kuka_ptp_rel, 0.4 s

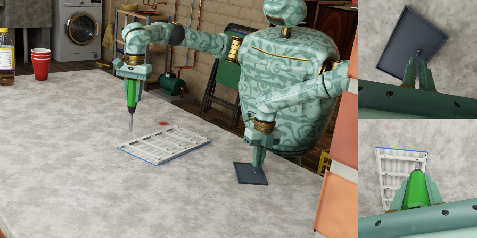R joints 120 20 -104 48 -112 114 144, 678 -224 955, -1 -1 -100, 42 -91 0, 31. L joints 126 36 -128 120 -106 70 -58, 456 171 803, 1 0 -100, -91 42 -1, 8. Torso joints 197. Base. Camera 1628 898 1415, -69 -65 -34, -71 70 9

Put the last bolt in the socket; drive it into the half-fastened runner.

R: GRIP(20.7)
L: PTP_REL {A1 -0.35, A2 -0.18, A3 -0.14, A4 -0.28, A5 -0.14, A6 -0.25, A7 -0.53}
L: GRIP(8.9)
